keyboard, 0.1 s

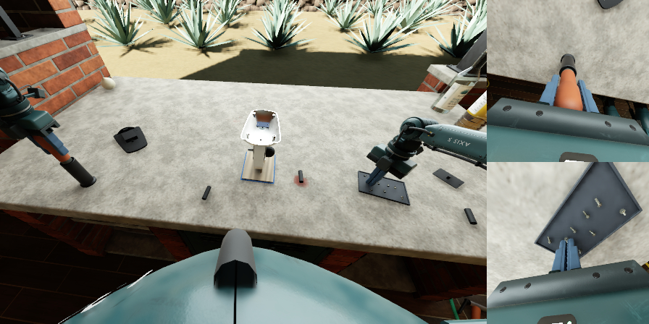R 439 505 382, -15 98 -9, 51 0 -86, 2. L -545 366 390, 0 100 1, 99 0 -12, 34. Base. Camera 521, 0 73 68, 100 0 0

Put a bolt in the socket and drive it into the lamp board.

R> r3 x2 L> r3 x34
